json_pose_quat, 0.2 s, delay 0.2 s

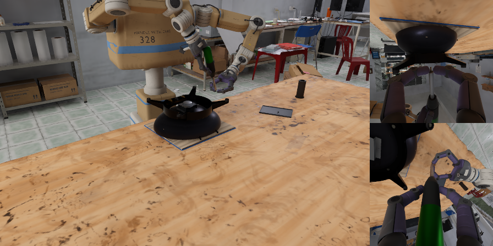R 385 120 232, 10 53 -85, -60 71 37, 26, tips 0 -22 146, 0 21 146. L 367 164 113, 39 -84 -38, 90 43 0, 6, tips 0 11 131, 0 -11 131. Base. Camera 1399 -517 542, -81 41 -43, 45 89 0
{"right": {"position": [0.385, 0.120, 0.232], "rotation": [0.131, -0.293, 0.915, 0.245], "gripper": 0.026, "thumb": [0.000, -0.022, 0.146], "index": [0.000, 0.021, 0.146]}, "left": {"position": [0.367, 0.164, 0.113], "rotation": [0.470, 0.444, 0.702, -0.299], "gripper": 0.006, "thumb": [0.000, 0.011, 0.131], "index": [0.000, -0.011, 0.131]}, "base": [0.000, 0.000, 0.000]}

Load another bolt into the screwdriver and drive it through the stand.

{"right": {"position": [0.387, 0.115, 0.244], "gripper": 0.012, "thumb": [0.000, 0.006, 0.133], "index": [0.000, -0.017, 0.125]}}
